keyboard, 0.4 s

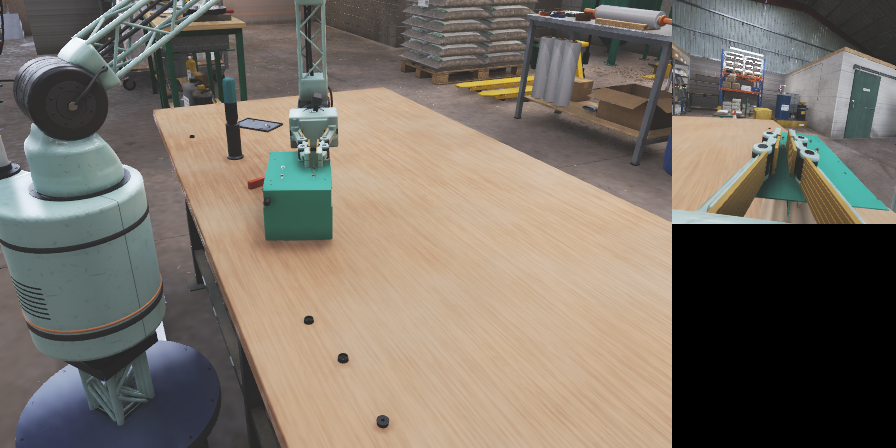R -47 397 1073, 3 1 -100, -100 3 -3, 12. Base. Camera 538, 0 46 89, 100 0 0

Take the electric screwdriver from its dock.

> r8
